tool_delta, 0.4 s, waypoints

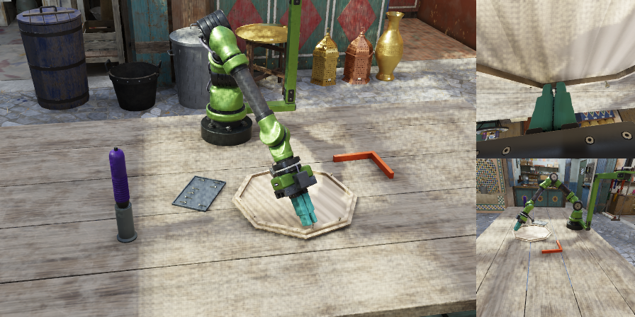R 174 729 977, 37 80 -47, 82 -4 58, 6. Camera 1527, 0 50 87, 100 -1 0

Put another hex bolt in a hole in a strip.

R501501502500500500494
